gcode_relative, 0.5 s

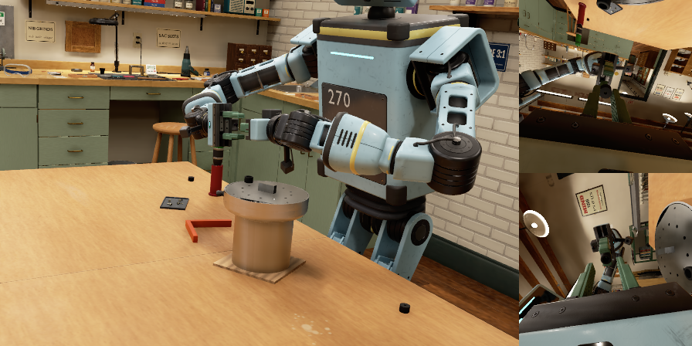R 407 -40 327, -1 99 14, 1 14 -99, 40. L 406 13 334, -1 -99 -14, 100 -1 0, 21. Base. Camera 1149 1226 572, -53 -82 -24, -85 52 8

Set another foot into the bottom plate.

T1 G91 G1 X-0.3 Y18.9 Z0.6 A0.0 B0.0 C-0.5 S39.9
T2 G91 G1 X0.0 Y0.0 Z0.0 A0.0 B0.0 C0.0 S0.4
